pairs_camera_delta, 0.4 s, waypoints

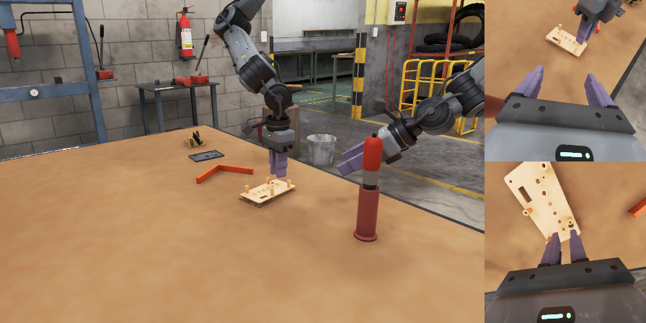R 101 27 950, 4 94 33, -45 -28 85, 21. L 251 2 814, -73 47 50, 39 -32 86, 80. Base. Camera 400, -4 -94 -33

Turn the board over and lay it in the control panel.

R: position x=-34 y=-42 z=+46 rotation rx=+1.1 ry=+9.1 rz=+3.3 grip=+40 | L: position x=+0 y=+0 z=+1 | base forward=+0 left=+0 turn_left=+0.0
